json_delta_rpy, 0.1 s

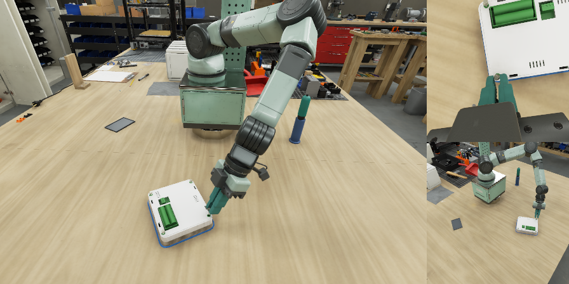R 505 22 61, 21 -39 -89, -88 -47 0, 8. Camera 887 24 534, -82 -2 -57, -4 100 2

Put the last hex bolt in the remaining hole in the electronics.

{"arm": {"position": {"x": 0.4, "y": -0.4, "z": -0.5}, "grip": 0.06}}
